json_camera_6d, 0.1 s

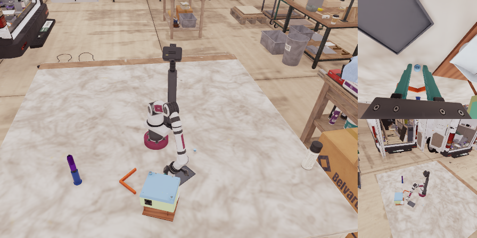R -107 373 1568, -53 63 57, -9 63 -78, 29. Camera 1292, 3 -78 -63
{"arm": {"position": [-0.107, 0.373, 1.568], "rotation": [0.841, 0.464, 0.278, -0.088, 0.625, -0.776], "gripper": 0.029}}

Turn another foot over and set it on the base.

{"arm": {"position": [-0.106, 0.374, 1.570], "rotation": [0.842, 0.463, 0.277, -0.088, 0.625, -0.776], "gripper": 0.029}}
